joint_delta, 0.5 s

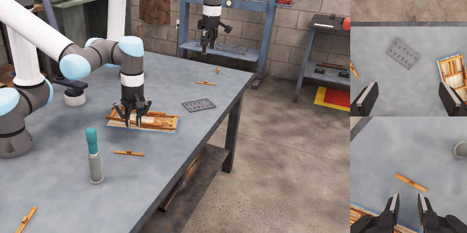R joints 5 2 114 117 90 45, 515 -247 172, -1 -1 -100, -65 -76 1, 28. L joints 4 8 87 95 90 4, 595 244 313, 0 0 -100, 0 -100 0, 85. Camera 1077 -1069 772, -38 78 -51, 89 45 3

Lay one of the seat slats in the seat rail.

R521544616664498809500
